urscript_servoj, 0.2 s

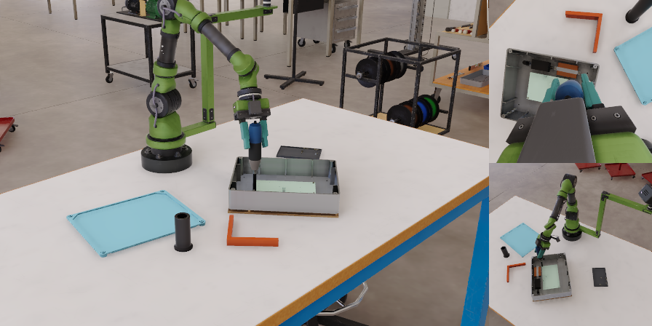R joints -18 5 -10 118 -37 44 44, 416 -4 186, 41 -23 -88, -50 -87 0, 42. Camera 1523 -1155 803, -65 65 -39, 71 71 0
servoj([-0.3077, 0.0869, -0.1761, 2.0534, -0.6502, 0.7646, 0.7716])
rq_move(142)

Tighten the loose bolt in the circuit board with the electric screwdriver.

servoj([-0.3086, 0.0935, -0.1767, 2.0605, -0.6541, 0.7503, 0.7871])
rq_move(169)
